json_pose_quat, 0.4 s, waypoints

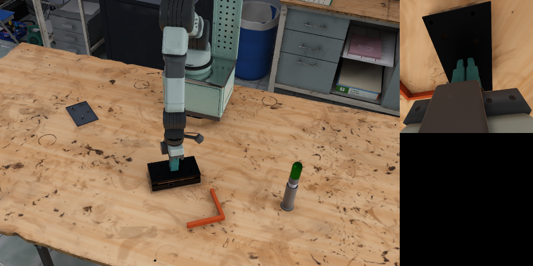R 406 36 68, 2 -2 -100, -84 -54 0, 7. Camera 1398 423 1161, -72 -21 -66, -30 95 3
{"arm": {"position": [0.406, 0.036, 0.068], "rotation": [0.006, 0.877, -0.480, 0.012], "gripper": 0.007}}

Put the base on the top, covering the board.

{"arm": {"position": [0.406, 0.036, 0.060], "gripper": 0.000}}
